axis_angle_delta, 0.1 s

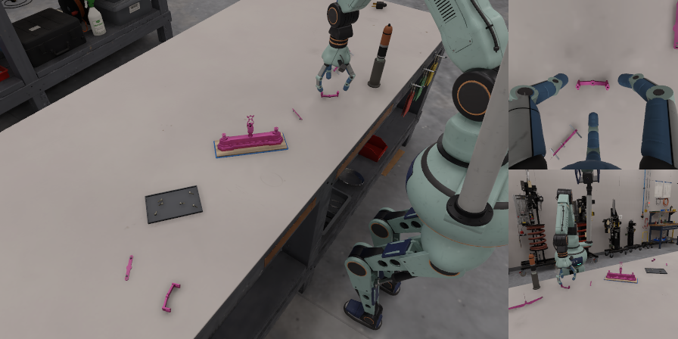R 438 -188 61, -1 0 -100, 98 20 -1, 84, tips 0 -50 147, 43 25 147, -43 25 147. Base. Camera -49 891 836, 42 -54 -73, -79 -61 -1

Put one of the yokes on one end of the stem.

position: 0.6 -0.8 -0.8; rotation: 0.43 -0.56 -0.71 0.7; gripper: 8.4; thumb: 0.0 0.0 0.0; index: 0.0 0.0 0.0; middle: 0.0 0.0 0.0
base: 0.0 0.0 0.0
